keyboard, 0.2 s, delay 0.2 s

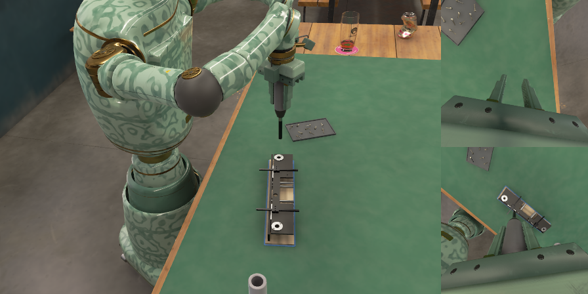R 105 582 909, 0 100 0, 70 0 -72, 33. L 161 695 1361, 0 100 0, -70 0 72, 33. Base. Camera 856, -5 62 78, 100 9 0

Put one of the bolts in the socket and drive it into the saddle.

R> x32 L> d9 f9 s20 q3 x7
